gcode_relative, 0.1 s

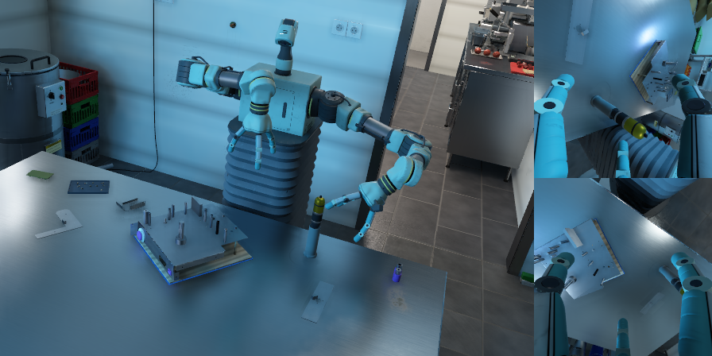R 448 69 316, 0 0 -100, 0 100 0, 142, tips 0 -82 147, 71 41 147, -71 41 147. L 518 402 224, 25 -64 -72, 65 -45 62, 142, tips 0 82 147, 71 -41 147, -71 -41 147. Base. Camera 1908 573 1025, -85 -26 -46, -35 93 11

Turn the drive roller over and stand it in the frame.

T2 G91 G1 X-2.1 Y8.1 Z-9.7 A2.5 B-1.0 C-2.1 S142.1
